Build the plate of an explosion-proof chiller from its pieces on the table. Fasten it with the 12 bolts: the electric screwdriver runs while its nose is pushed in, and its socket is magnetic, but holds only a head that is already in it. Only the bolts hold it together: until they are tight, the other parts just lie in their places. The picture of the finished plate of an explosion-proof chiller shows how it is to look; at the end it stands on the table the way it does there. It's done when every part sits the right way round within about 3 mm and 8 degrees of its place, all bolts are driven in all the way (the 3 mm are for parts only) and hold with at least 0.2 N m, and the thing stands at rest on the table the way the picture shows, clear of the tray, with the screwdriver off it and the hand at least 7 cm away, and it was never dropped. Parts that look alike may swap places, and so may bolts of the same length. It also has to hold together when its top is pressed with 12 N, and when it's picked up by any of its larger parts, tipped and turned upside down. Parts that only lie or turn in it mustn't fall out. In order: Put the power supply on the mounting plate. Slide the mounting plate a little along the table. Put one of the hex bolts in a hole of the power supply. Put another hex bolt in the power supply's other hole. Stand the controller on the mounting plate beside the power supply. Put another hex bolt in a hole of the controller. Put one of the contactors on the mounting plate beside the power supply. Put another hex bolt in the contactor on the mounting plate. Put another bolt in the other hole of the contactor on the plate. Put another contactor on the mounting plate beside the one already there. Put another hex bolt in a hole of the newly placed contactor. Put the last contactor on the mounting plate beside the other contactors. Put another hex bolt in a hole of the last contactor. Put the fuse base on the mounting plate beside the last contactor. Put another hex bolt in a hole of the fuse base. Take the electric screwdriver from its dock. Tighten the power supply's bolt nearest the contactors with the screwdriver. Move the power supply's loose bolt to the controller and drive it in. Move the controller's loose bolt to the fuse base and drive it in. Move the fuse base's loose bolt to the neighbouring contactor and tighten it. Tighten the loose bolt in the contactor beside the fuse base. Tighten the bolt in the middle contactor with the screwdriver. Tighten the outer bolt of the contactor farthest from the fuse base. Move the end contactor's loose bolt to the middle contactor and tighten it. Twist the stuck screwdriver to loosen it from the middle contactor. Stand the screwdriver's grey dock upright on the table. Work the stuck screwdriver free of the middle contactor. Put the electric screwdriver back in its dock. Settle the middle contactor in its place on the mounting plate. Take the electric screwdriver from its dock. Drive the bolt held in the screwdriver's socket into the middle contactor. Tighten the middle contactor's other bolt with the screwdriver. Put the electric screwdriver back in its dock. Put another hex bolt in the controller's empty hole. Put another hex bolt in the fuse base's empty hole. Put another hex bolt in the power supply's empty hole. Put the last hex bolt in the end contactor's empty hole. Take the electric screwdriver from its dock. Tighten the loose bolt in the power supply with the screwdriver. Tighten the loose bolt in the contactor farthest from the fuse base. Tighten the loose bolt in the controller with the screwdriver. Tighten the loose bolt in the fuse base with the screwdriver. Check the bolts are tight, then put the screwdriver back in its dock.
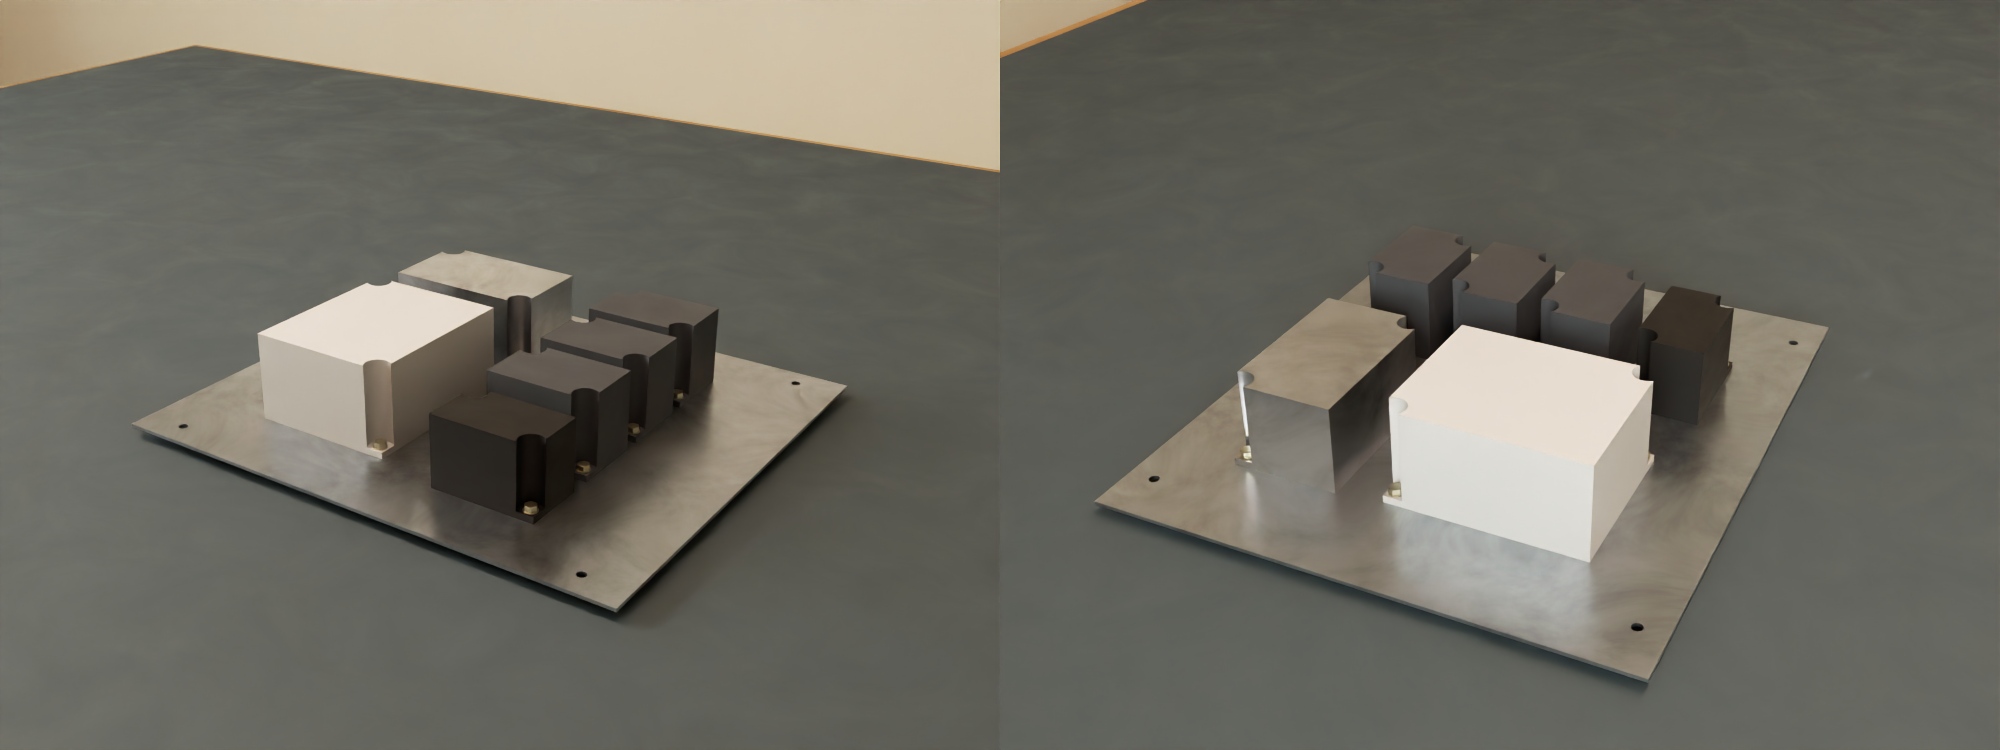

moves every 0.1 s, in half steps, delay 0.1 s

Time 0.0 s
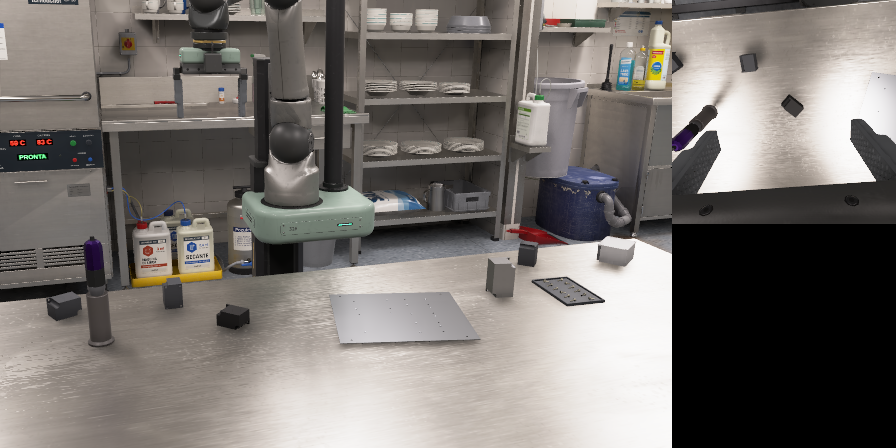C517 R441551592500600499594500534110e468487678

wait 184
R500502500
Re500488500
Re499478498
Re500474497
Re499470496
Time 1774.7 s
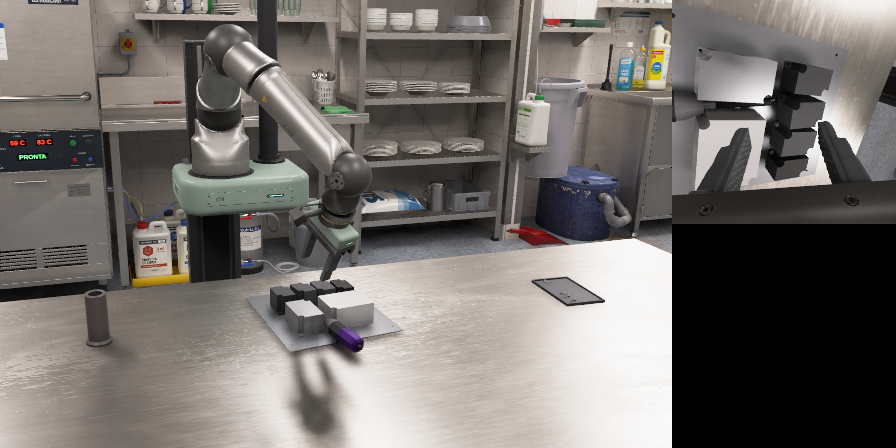C517 R491620570474588540439453564056e448520594

hold
hold
hold
hold
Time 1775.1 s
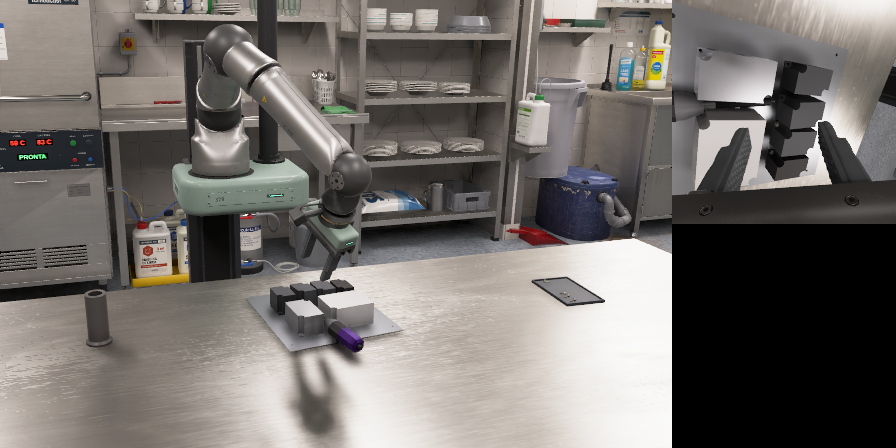C517 R491620570474588540439453564056e448520594

hold
hold
hold
hold
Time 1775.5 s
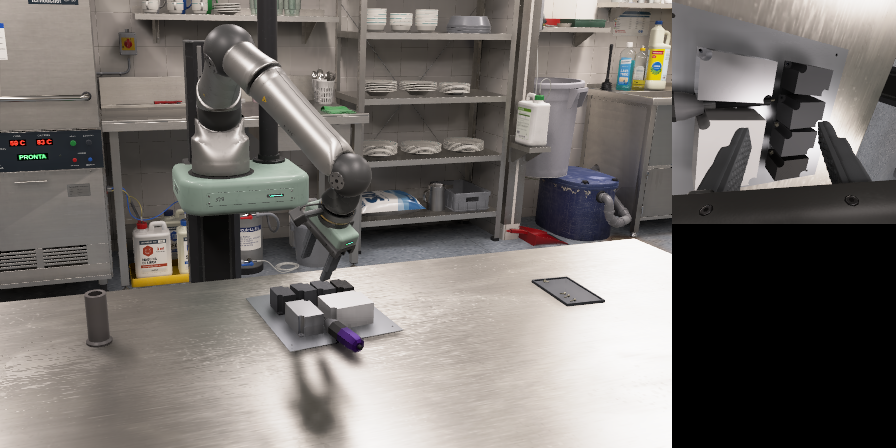C517 R491620570474588540439453564056e448520594

hold
hold
hold
hold
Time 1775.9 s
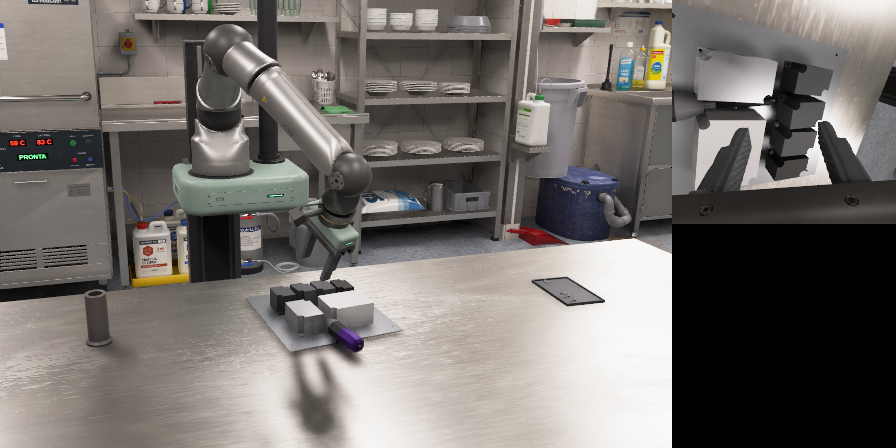C517 R491620570474588540439453564056e448520594

hold
hold
hold
hold
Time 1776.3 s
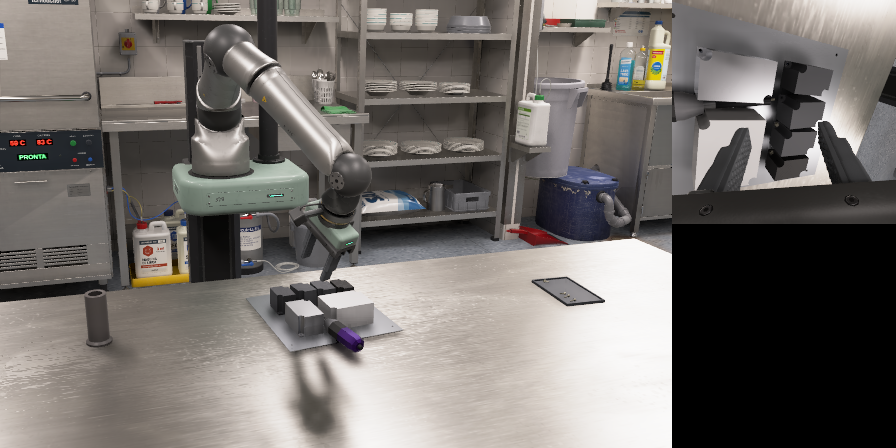C517 R491620570474588540439453564056e448520594

hold
hold
hold
hold
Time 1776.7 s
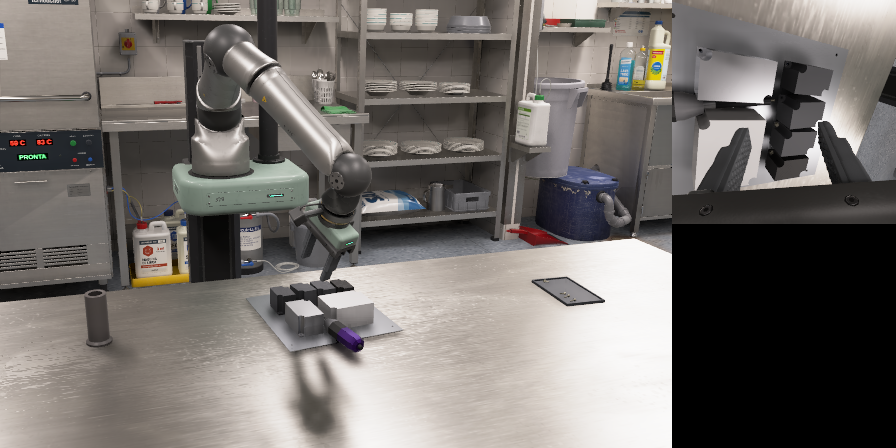C517 R491620570474588540439453564056e448520594

hold
hold
hold
hold
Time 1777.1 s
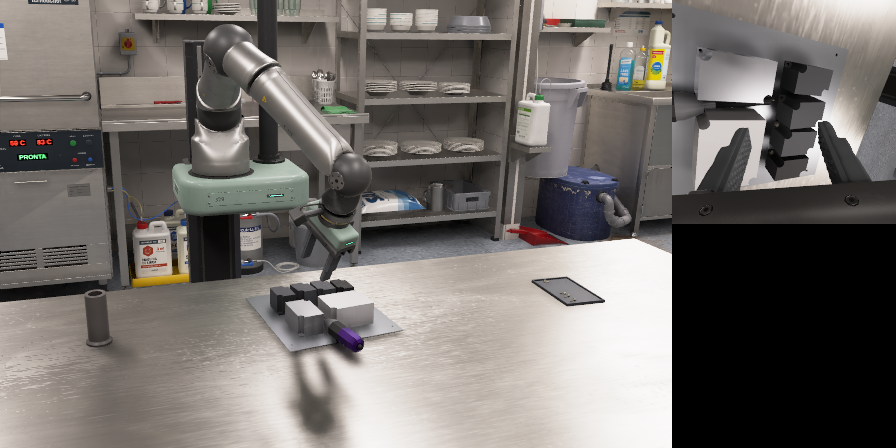C517 R491620570474588540439453564056e448520594

hold
hold
hold
hold
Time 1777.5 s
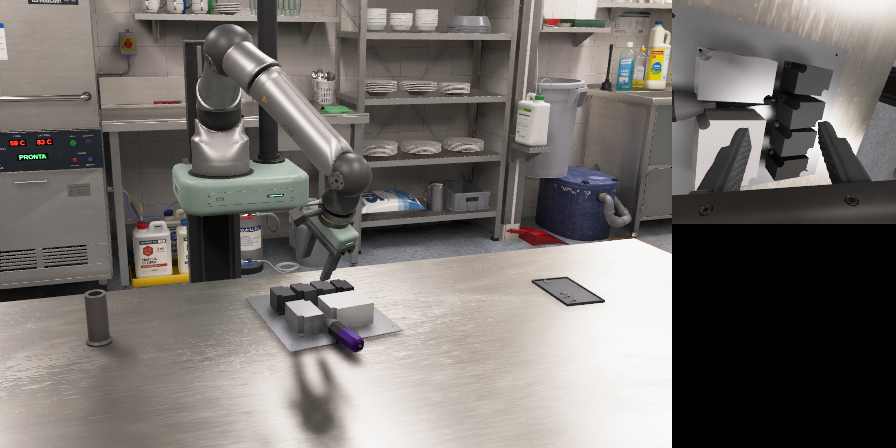C517 R491620570474588540439453564056e448520594

hold
hold
hold
hold
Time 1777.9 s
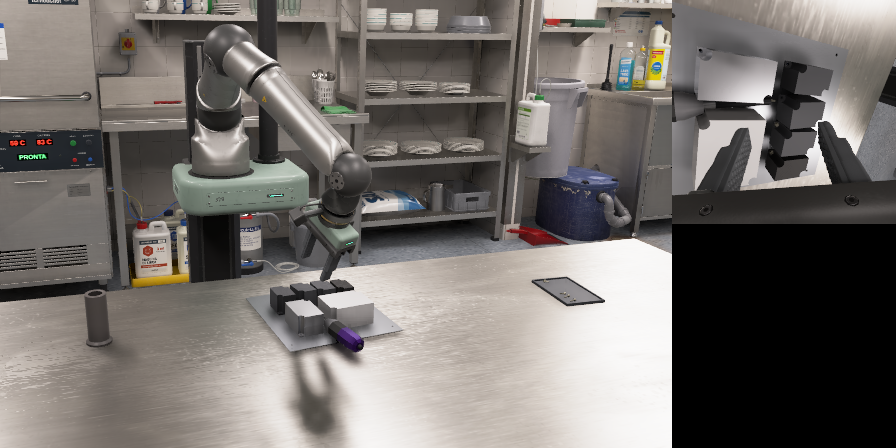C517 R491620570474588540439453564056e448520594

hold
hold
hold
hold
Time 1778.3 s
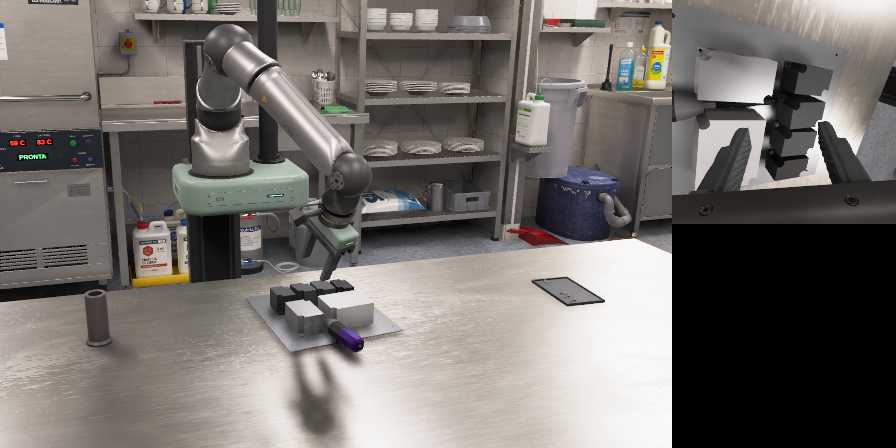C517 R491620570474588540439453564056e448520594

hold
hold
hold
hold
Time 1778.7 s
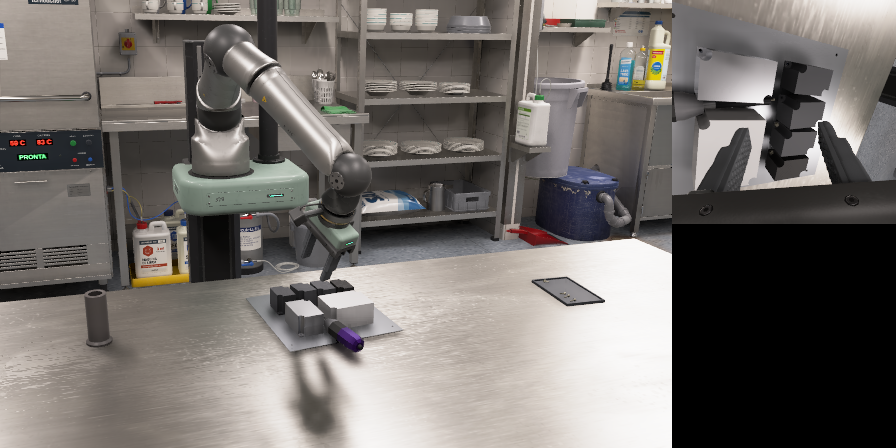C517 R491620570474588540439453564056e448520594

hold
hold
hold
hold
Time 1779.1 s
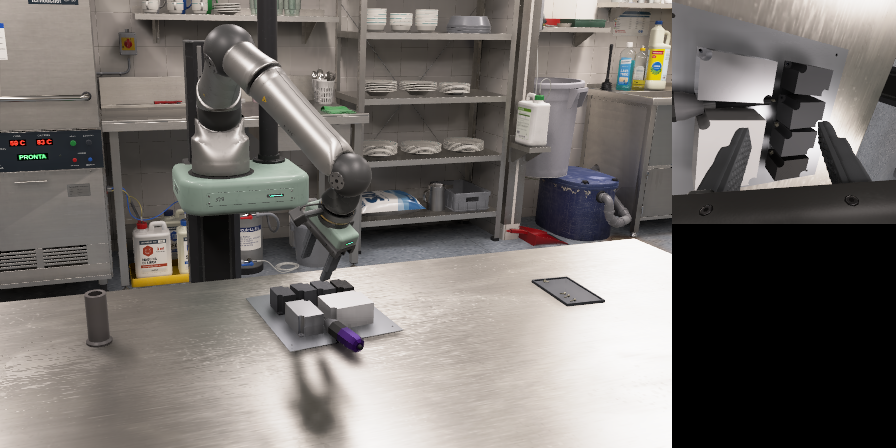C517 R491620570474588540439453564056e448520594

hold
hold
hold
hold
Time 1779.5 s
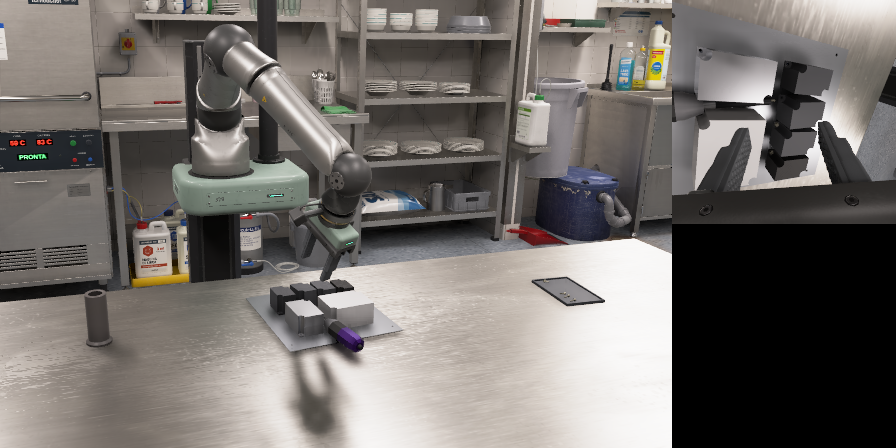C517 R491620570474588540439453564056e448520594

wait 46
R500498500499500498540
R502490499491500492540
R503478497481500484540
R497468505476498481518
R489464517470498483500
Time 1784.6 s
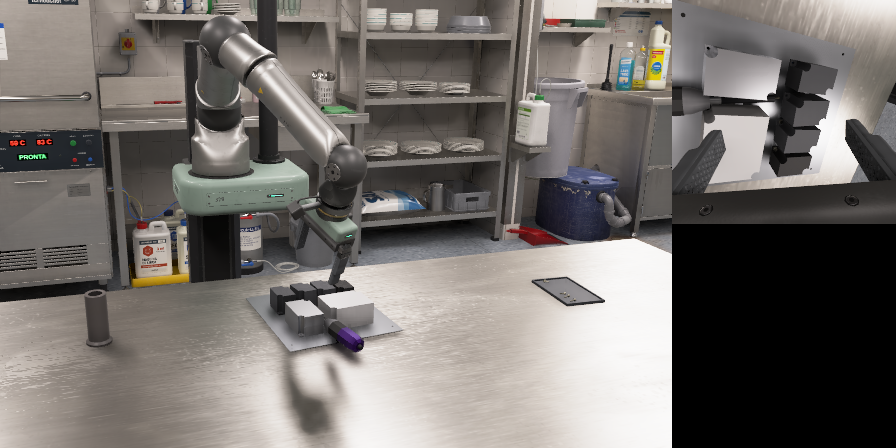C517 R491618570480592533436462567102e445514596

R476472536467498489500
R464486551465498493500
R461502554465498493500
R466514550468498493500
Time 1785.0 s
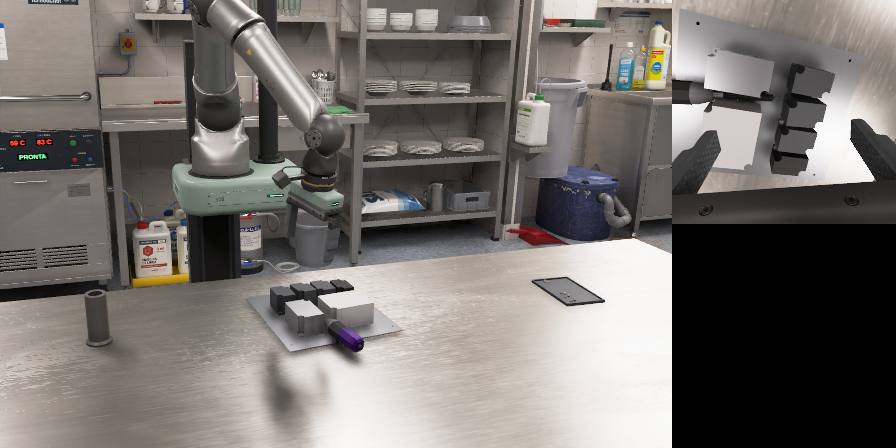C517 R486613578488599509432486572110e439494609

R478518537480498498500
R488516520493500501500
R494510508498500501500
hold
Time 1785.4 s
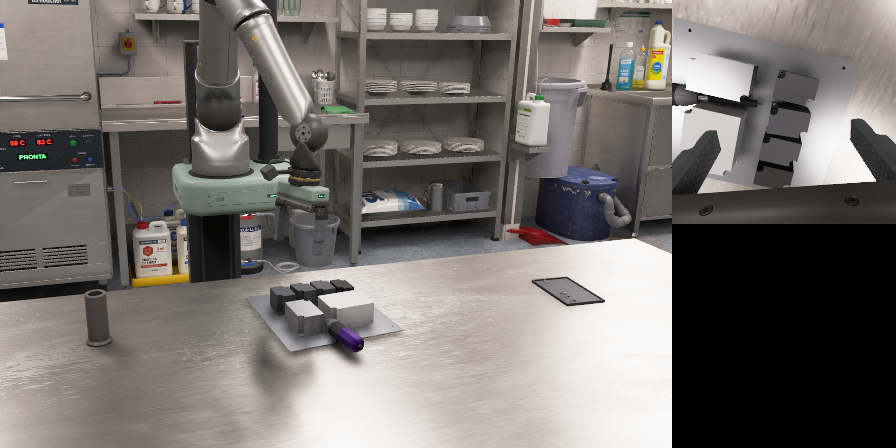C517 R481617586491599493431499572110e442486618

hold
hold
hold
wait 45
R499502496500504500470
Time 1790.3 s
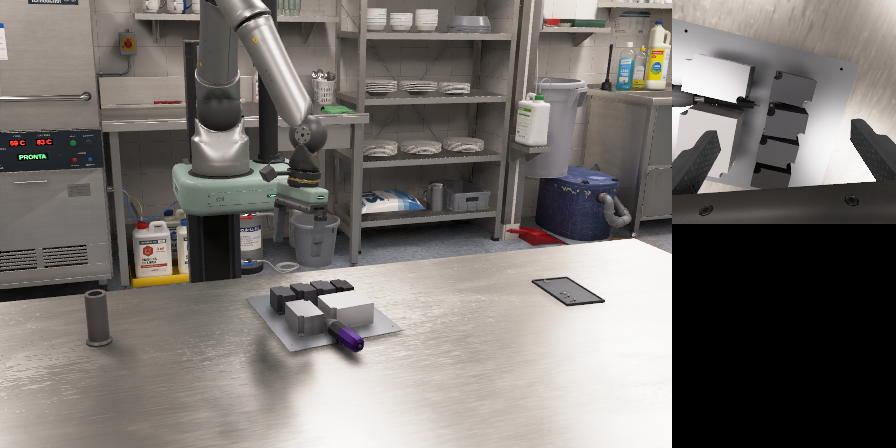C517 R480617586491599493431499572110e442486618

R498502488498512501500
R498502479498524501500
R494504465498538501500
R491506452500550503500
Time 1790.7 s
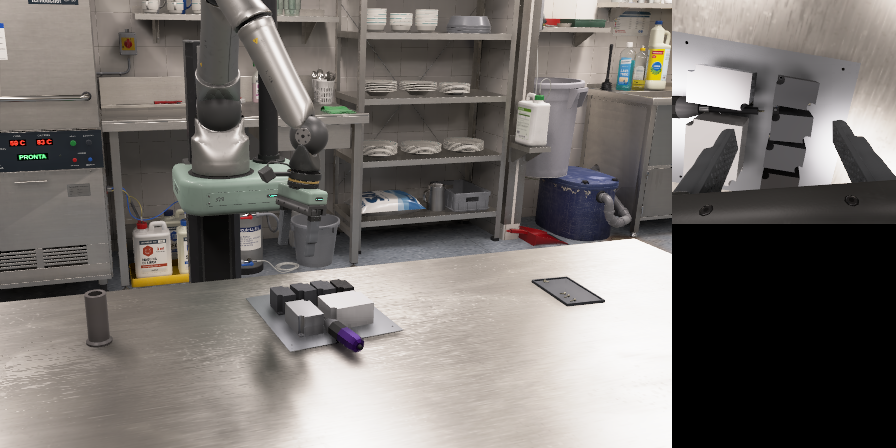C517 R480617584489599493438499579080e443487617

R490508445498558504500e505528472
R489506444498562504500
R491504442500564503500
R492506441500564503500
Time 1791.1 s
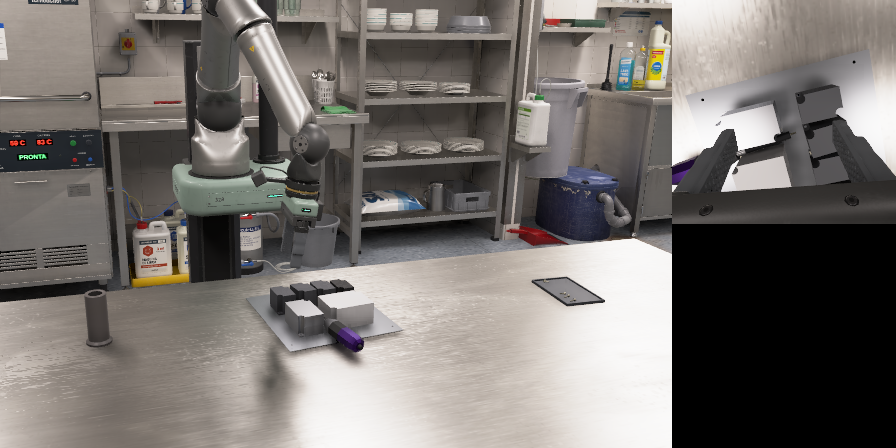C517 R479619572485599498477499597080e444493611

R492508441500564506500
R492508441501564504500
R493508443501564504500
R491508442501564504500
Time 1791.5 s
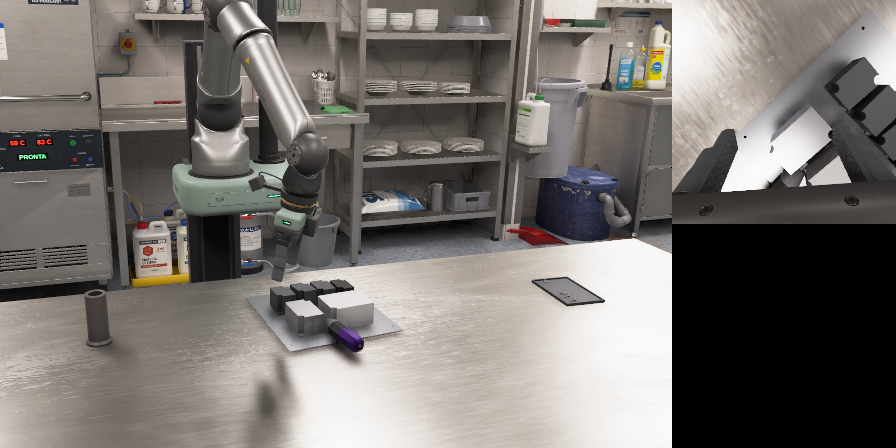C517 R478620558483598507528498596080e446501605

R495510441500564503500
R495510444501562502500
R494506453503556503500
R496502461501544502500
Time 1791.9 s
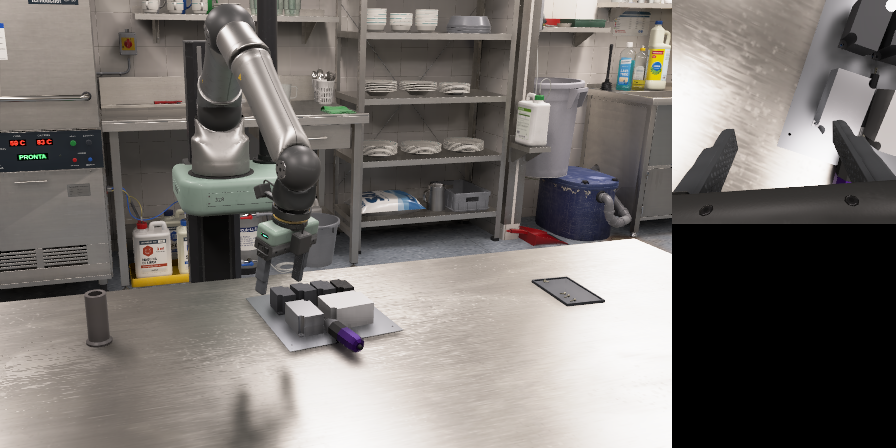C517 R477622545486598516570498571080e448512598

R498502473500530500500
R497502484500518500500
hold
R499500498
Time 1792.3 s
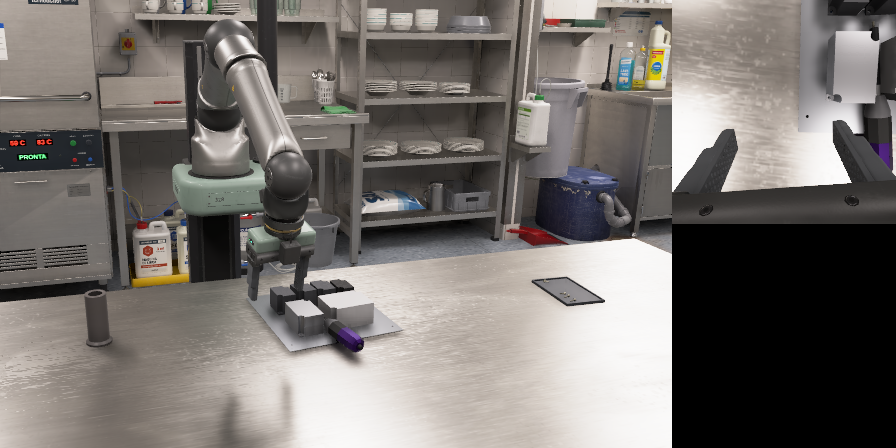C517 R476623538490597520586498550080e448518595

hold
hold
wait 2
B500507500
B500521500
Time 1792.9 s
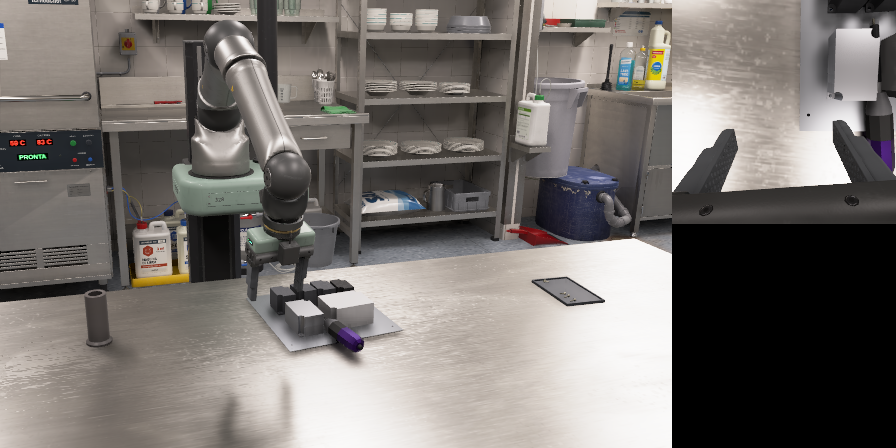C517 R476623538490598520586498551080e448518595

B500536500
B501546500
B501550500
B500547500
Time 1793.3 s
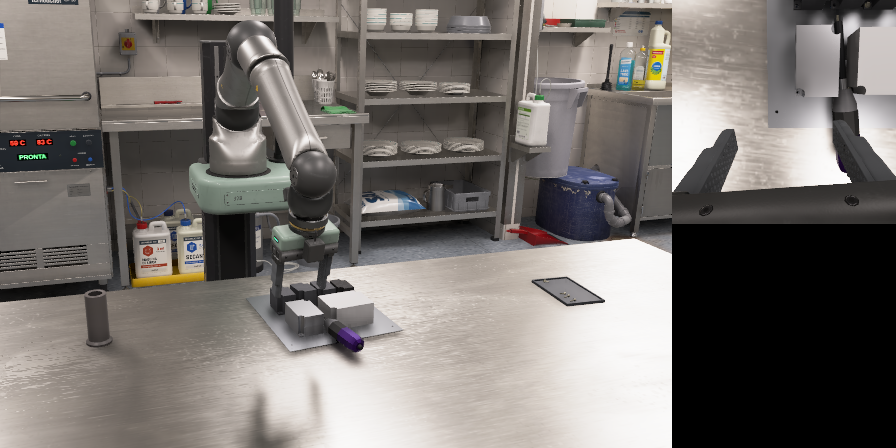C517 R489623542490598520586498551080e461518599

B500537501
B500522501
hold
hold
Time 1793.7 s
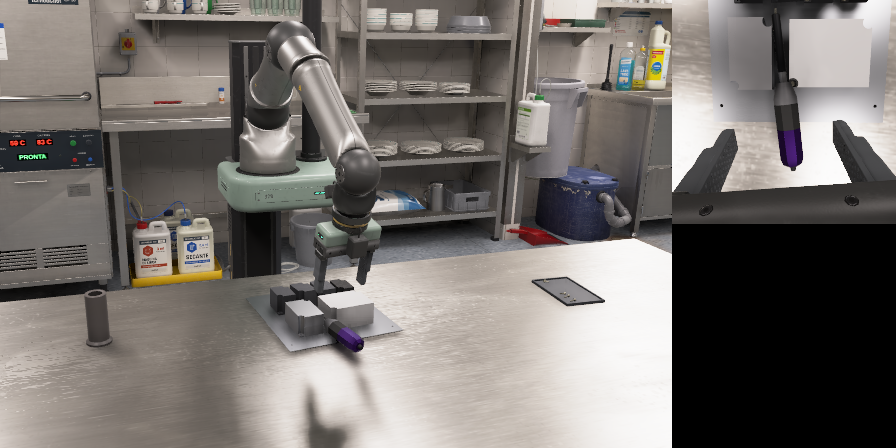C517 R506623547490598520586499551080e478518604

hold
hold
hold
hold
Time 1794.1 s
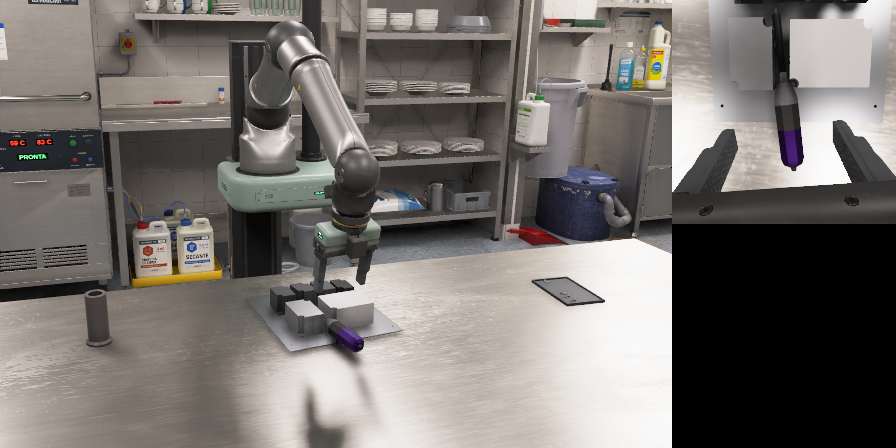C517 R505623547490598520586498551080e477518604

hold
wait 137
R500500500500500500468
R502506499501500502500
R503514497504500502500
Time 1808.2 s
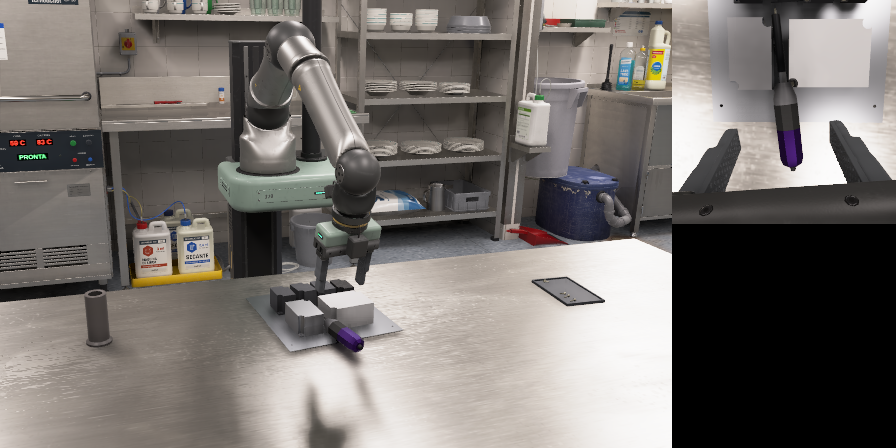C517 R505623547490597520586499551059e477518604

R503526495510498505500
R506538492512498508500
R509548489516498510500
R509552489519498510500
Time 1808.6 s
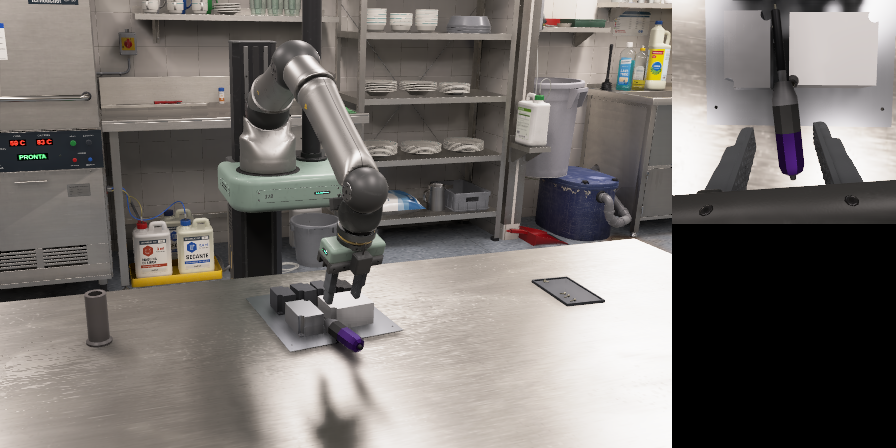C517 R507630546485595527586499551048e480527601

R507550489516498510500
R506546492512498508500
R505540496508500506500
R502534499505500503500
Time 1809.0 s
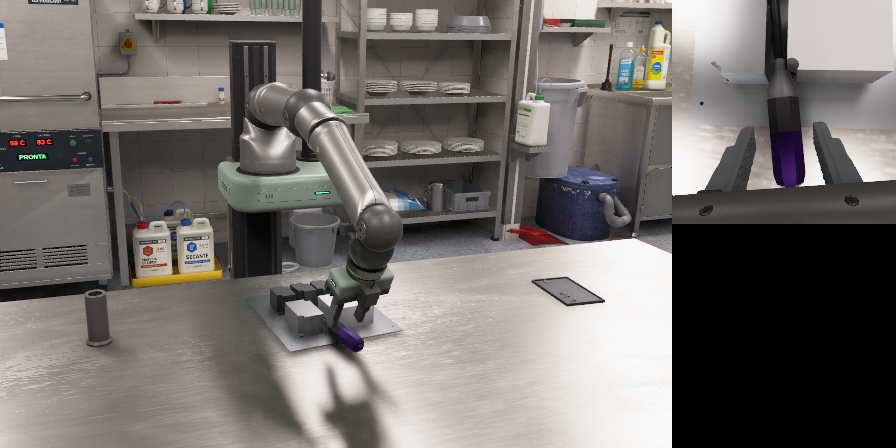C517 R508640544479590538585498552048e486550597

R502528499
R502526499
R500524500
R500520500
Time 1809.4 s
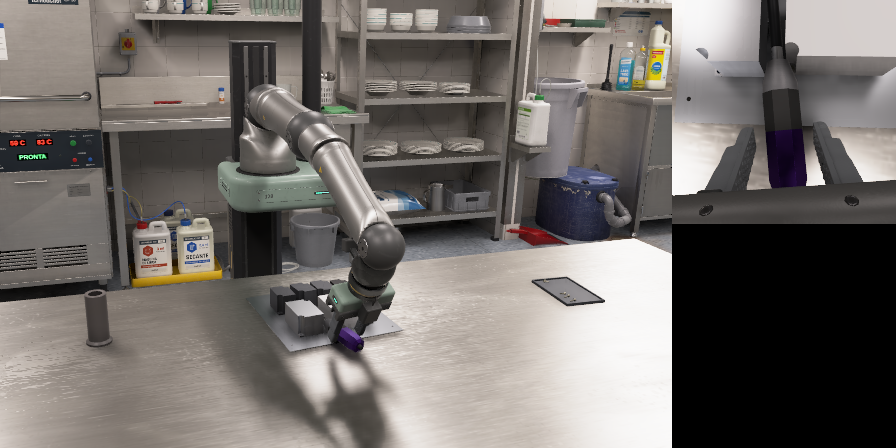C517 R508647544478589540585498552048e488561598

R500512497
R500510500
hold
hold
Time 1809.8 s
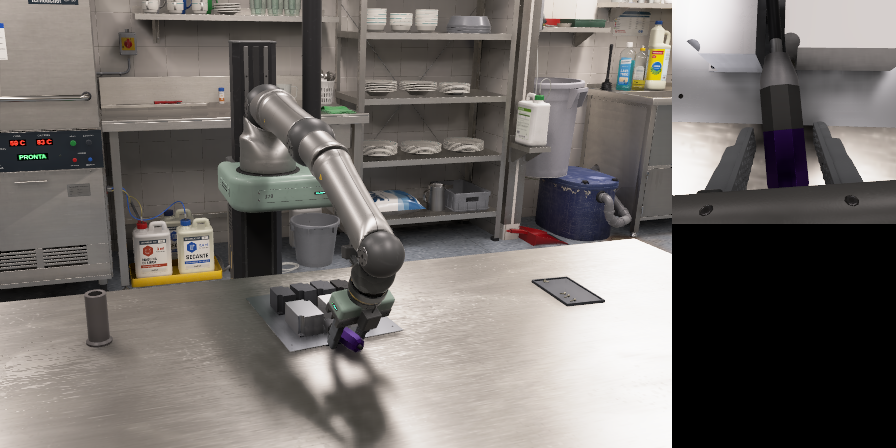C517 R508650544478589540585498552048e488565598

R502500499500500500460
R500500500500500500460
R500500500500500500490
R500500500500500500490
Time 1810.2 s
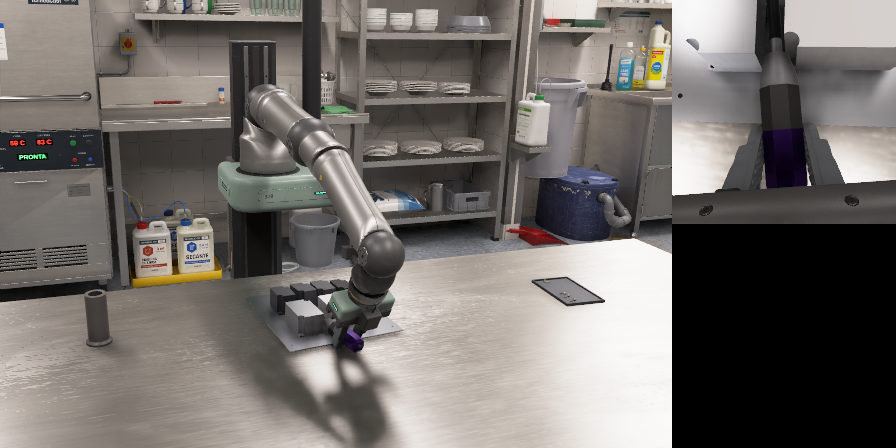C517 R508649543478589539585498552031e488565598

R500500500500500500490
hold
hold
hold
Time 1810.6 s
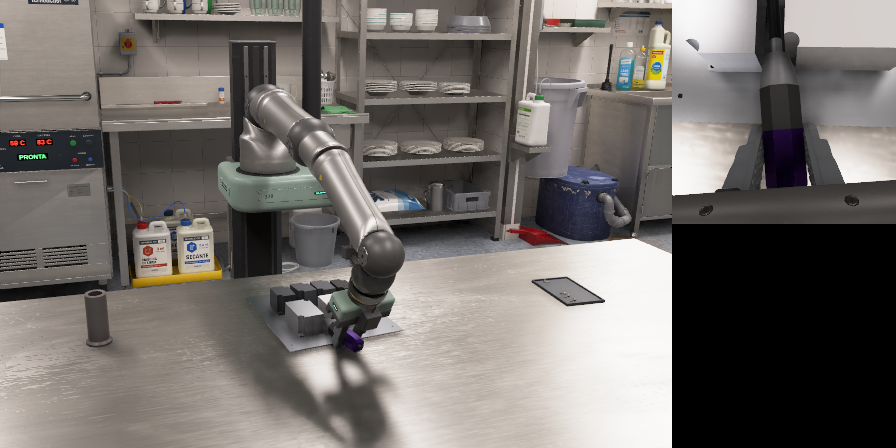C517 R508649543478589539585498552031e488565598

hold
hold
hold
hold
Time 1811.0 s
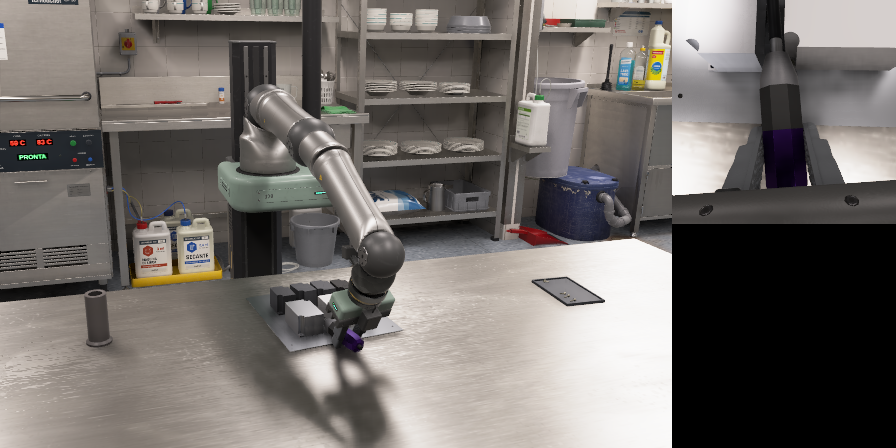C517 R508649543478589539585498552031e488565598

hold
hold
hold
hold
hold
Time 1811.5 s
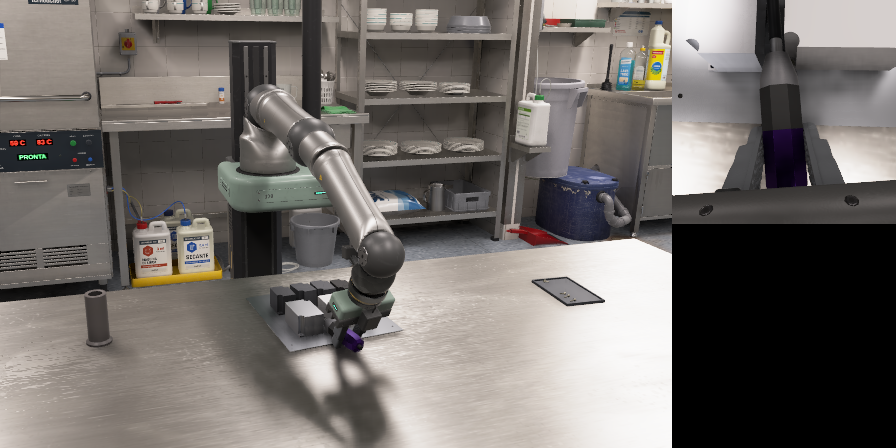C517 R508649543478589539585498552031e488565598

R500498500
R500496500
R500490500
R498484501
R498478501
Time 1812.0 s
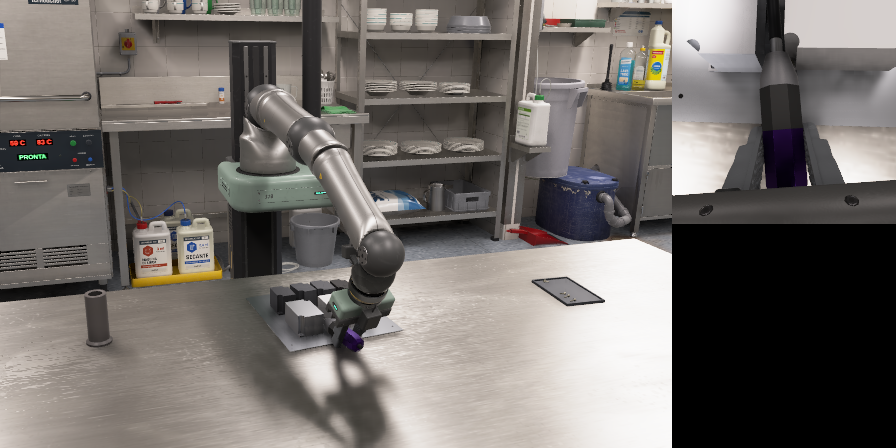C517 R508649543478589539585498552031e488564598

R500472500501500502500
R500466500
R498462501
R499460498
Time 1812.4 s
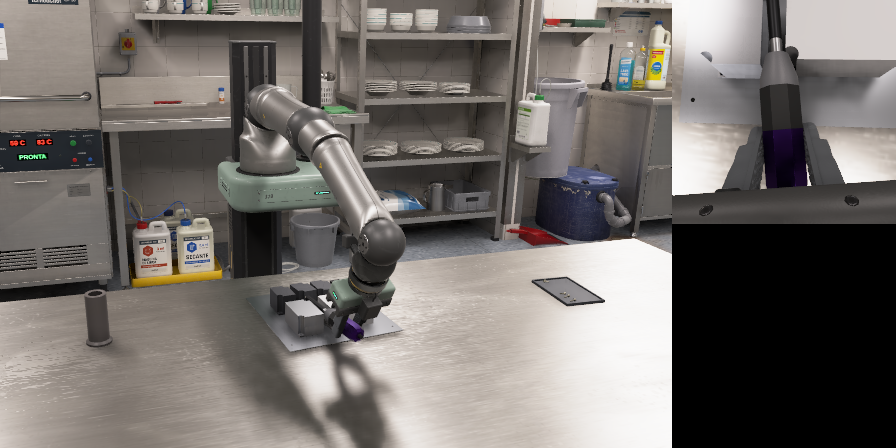C517 R508643543477589539585499552031e488558598

R500462500
R501464502
R500466500
R500474500
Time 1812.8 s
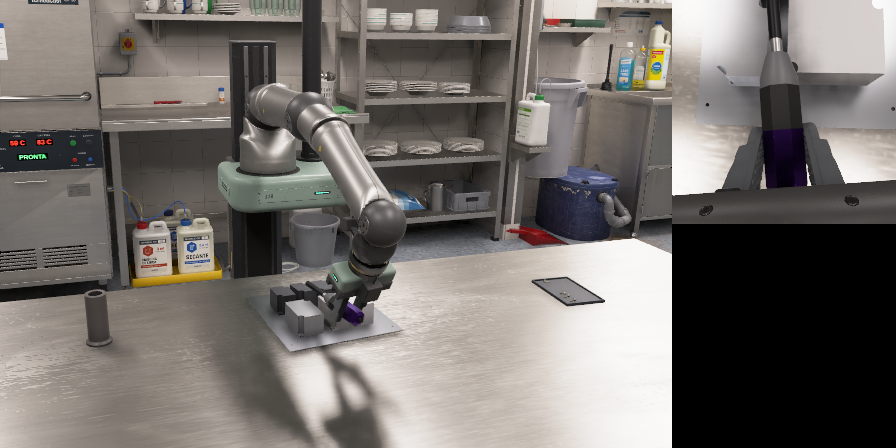C517 R508635543478589539585499552031e487551598

R500482500
R501490502
hold
R500498500
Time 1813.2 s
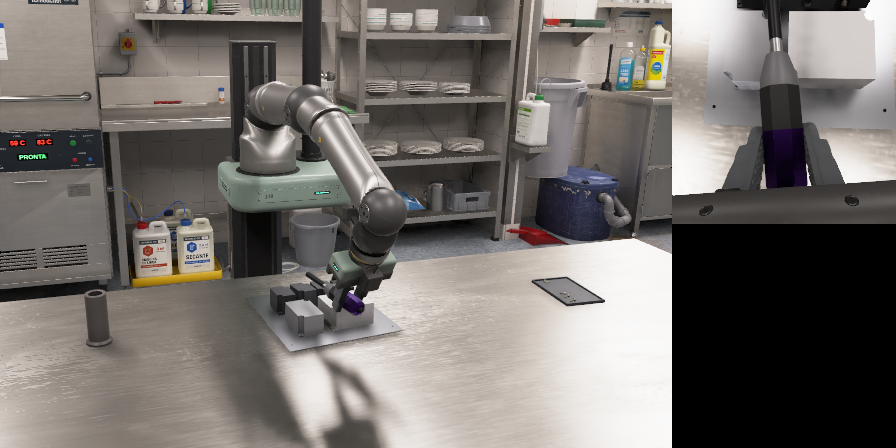C517 R508631543478589539585499552031e487548598

hold
hold
hold
hold
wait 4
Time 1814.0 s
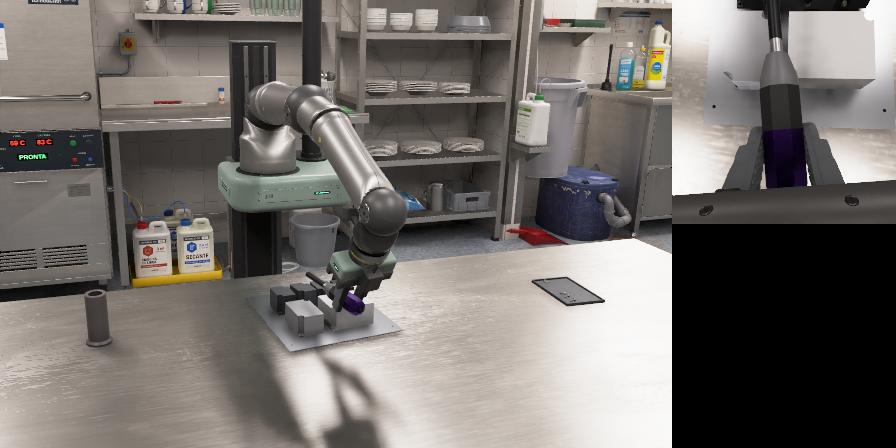C517 R508631543477589539585499552031e487548598

hold
hold
hold
hold
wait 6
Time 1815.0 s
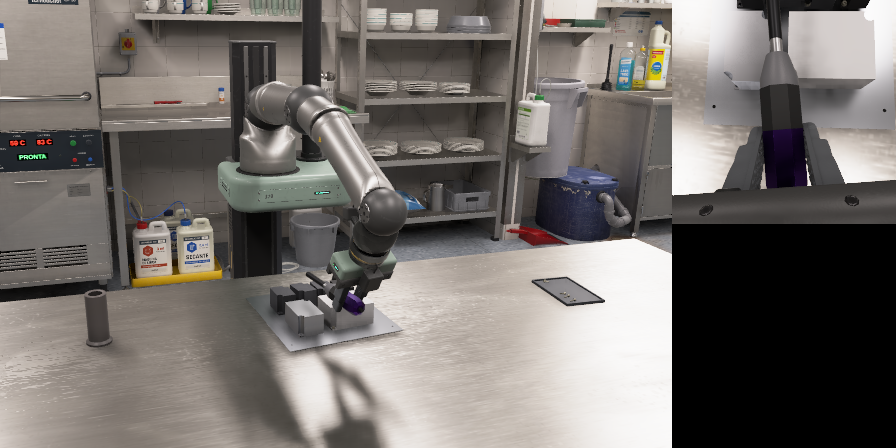C517 R508631543477589539585499552031e487548598

hold
hold
hold
hold
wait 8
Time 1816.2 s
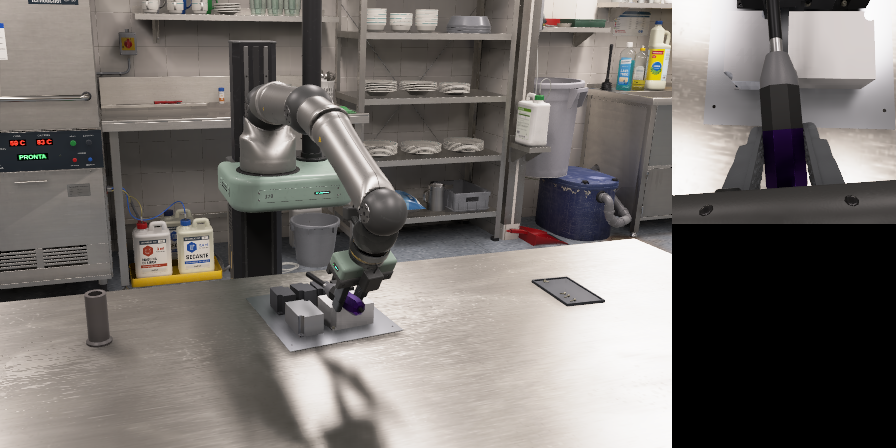C517 R508631543477589539585499552031e487548598

hold
hold
hold
hold
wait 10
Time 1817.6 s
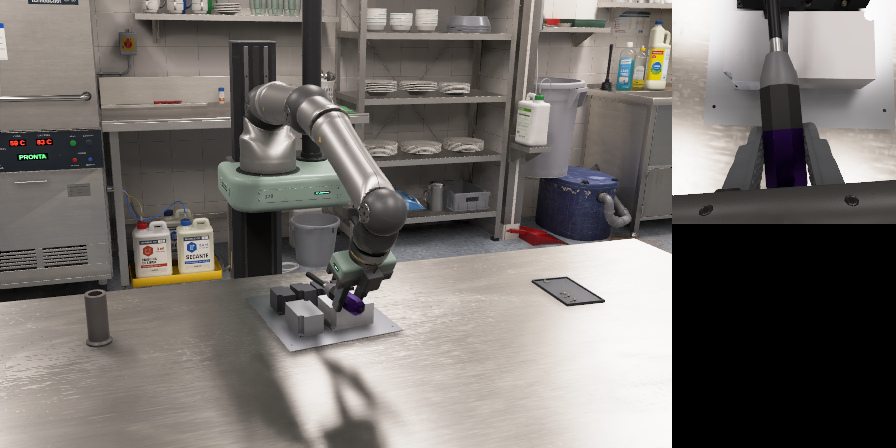C517 R508631543477589539585499552031e487548598

hold
hold
hold
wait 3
R498492504500500500500
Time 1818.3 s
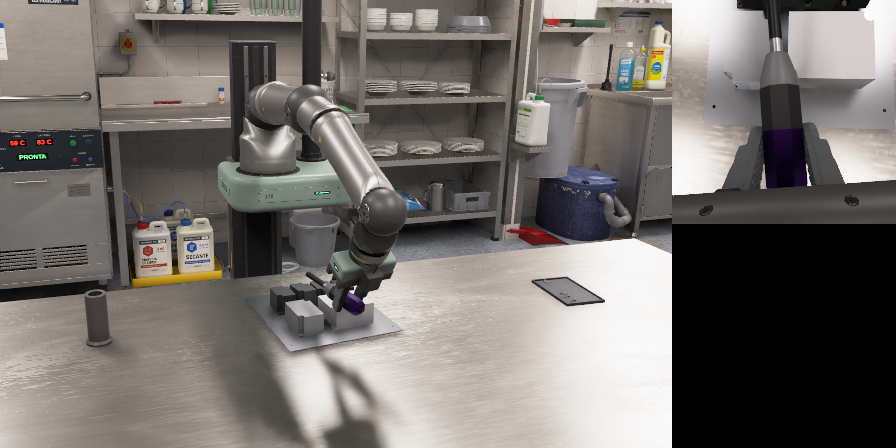C517 R508631543477589539585499552031e487548598

R496486508497502497500
R493474516493504495500
R488462526489504493500
R482452534485506492500
